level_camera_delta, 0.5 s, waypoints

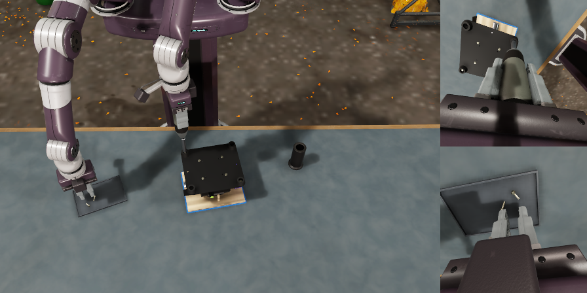R -406 1070 619, 0 100 0, -93 0 -38, 18. L -109 822 701, 0 100 1, -32 -1 95, 35. Base. Camera 1101, 0 81 59, 100 1 0

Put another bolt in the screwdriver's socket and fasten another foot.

R501500500500501500499 L500502502500500500491 B500500500
